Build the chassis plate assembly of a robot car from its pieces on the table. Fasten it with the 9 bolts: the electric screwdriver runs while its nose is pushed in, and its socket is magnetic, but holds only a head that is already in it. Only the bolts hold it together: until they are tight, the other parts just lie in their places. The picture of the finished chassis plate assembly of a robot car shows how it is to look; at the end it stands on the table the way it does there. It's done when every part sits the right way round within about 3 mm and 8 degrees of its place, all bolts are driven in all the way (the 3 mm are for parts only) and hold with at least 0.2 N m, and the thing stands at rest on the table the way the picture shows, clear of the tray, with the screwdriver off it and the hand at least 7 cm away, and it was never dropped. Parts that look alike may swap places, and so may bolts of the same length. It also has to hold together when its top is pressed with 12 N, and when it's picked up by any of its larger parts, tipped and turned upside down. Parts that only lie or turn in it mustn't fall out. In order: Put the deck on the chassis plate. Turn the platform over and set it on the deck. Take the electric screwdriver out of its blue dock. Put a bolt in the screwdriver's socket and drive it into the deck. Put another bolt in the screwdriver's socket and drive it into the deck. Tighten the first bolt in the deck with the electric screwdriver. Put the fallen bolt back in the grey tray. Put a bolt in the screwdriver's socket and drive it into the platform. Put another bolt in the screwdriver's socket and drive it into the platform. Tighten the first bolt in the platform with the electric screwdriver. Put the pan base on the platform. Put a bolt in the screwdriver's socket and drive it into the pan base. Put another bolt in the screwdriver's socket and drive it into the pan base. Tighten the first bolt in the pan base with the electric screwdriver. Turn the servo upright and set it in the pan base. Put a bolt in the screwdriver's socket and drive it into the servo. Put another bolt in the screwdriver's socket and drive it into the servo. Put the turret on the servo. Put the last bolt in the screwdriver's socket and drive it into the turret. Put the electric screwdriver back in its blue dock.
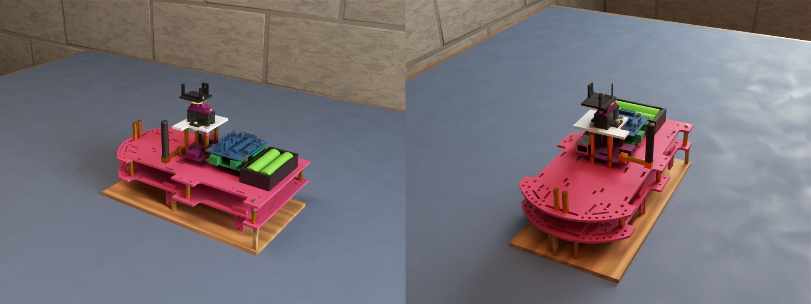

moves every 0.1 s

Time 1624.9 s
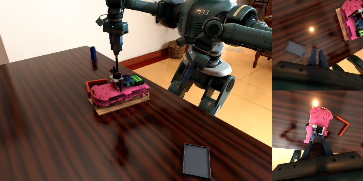C531 R479588492500600501415500552031e477544567 L546596428467594502504500600009e638560416

R500501501
R501501501
R501501500
hold
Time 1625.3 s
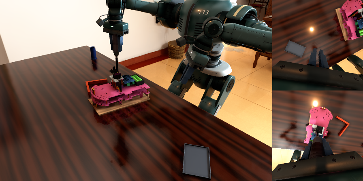C531 R480588492500600501415499552031e477544567 L546596428467594502504500600009e638560416

hold
hold
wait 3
Re497522496
hold
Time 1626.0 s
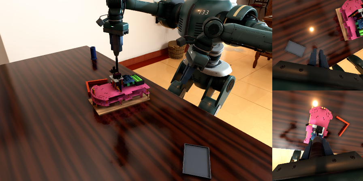C531 R480588492500600501415499552031e477547566 L546596428467594502504500600009e638560416

hold
R500501500
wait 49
R500502500
R500503500
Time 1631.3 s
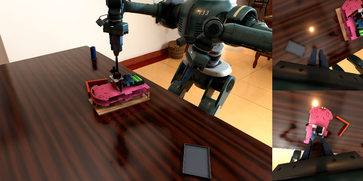C531 R479588492500600501415500552031e477549566 L546596428467594502504500600009e638560416

R500504500
R500505500
hold
R500505500
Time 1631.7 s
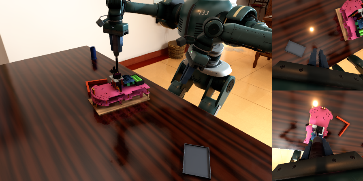C531 R479589492500600501415500552031e477550566 L546596428467594502504500600009e638560416

hold
R500505500
hold
R500505500
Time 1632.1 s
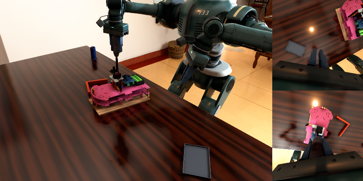C531 R480589492500600501415499552031e477550566 L546596428467594502504500600009e638560416

R500505500
R500506500
hold
hold
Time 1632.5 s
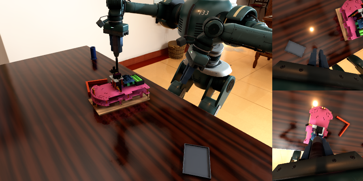C531 R480589492500600501415499552031e477550566 L547596428467594502504500600009e638560416

hold
hold
R500505500
R500506500
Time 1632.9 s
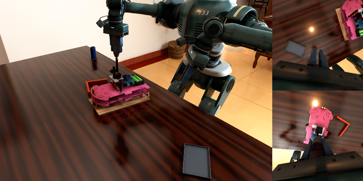C531 R480590492500600501415499552031e477550566 L546596428467594502504500600009e638560416

hold
hold
hold
hold
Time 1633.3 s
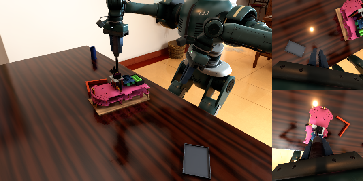C531 R480590492500600501415499552031e477550566 L547596428466594502504500600009e638560416

hold
hold
hold
R500505500
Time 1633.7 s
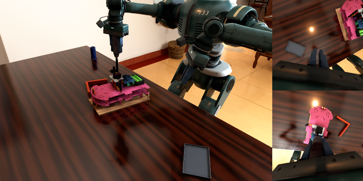C531 R480590492500600501415499552031e477550566 L546596428467594502504500600009e638560416

hold
R500506500
hold
hold
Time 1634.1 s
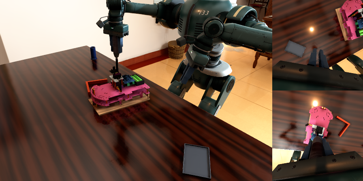C531 R480590492500600501415499552031e476550566 L547596428466594502504500600009e638560416

hold
hold
hold
hold
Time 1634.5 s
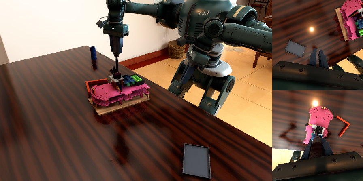C531 R480590492500600501415499552031e476550566 L546596428467594502504500600009e638560416

hold
hold
R500505500
hold
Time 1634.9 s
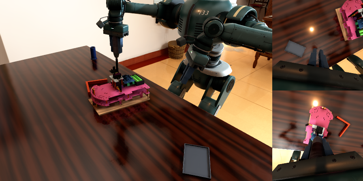C531 R479590492500600501414499551031e476550566 L546596428467594502504500600009e638560416

hold
hold
hold
Re498521497
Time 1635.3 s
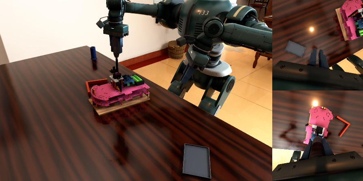C531 R480590492500600501415499552031e476550566 L546596428467594502504500600009e638560416

hold
hold
hold
L500500499
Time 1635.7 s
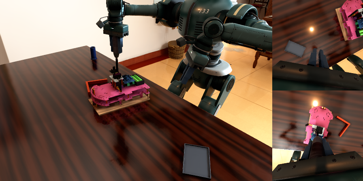C531 R479590492500600501415500552031e476555565 L547596428467594502504500600009e638559416

hold
hold
hold
hold
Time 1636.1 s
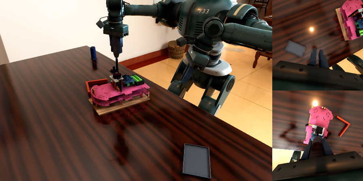C531 R479590492500600501415500552031e476555565 L547596428467594502504500600009e638559416

hold
hold
hold
hold
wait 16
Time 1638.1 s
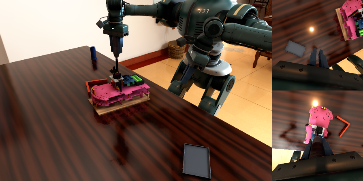C531 R479590492500600501415500552031e476555565 L547596428467594502504500600009e638559416

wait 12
R500504500
R500499500
R500493500e501490500
R500486500e502482501
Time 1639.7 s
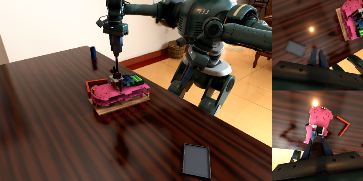C531 R479589492500600501415500552031e476554565 L546596428467594502504500600009e638559416

R500477500e503476501
R500470500e504470501
R500472500e505470501
R500478500
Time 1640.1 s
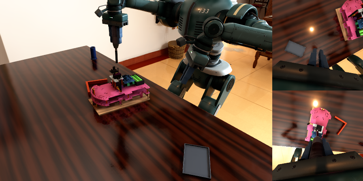C531 R479578492500600501415500552031e478542566 L546596428467594502504500600009e638558416

R500486500
R500493500
hold
hold
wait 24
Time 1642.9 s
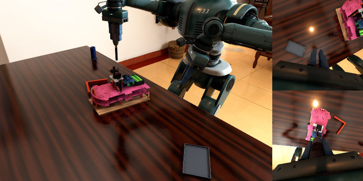C531 R479575492500600501415500552031e478540565 L546596428467594502504500600009e638559416

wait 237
R499499504
R495501513
R490503524
R485506537500501500500
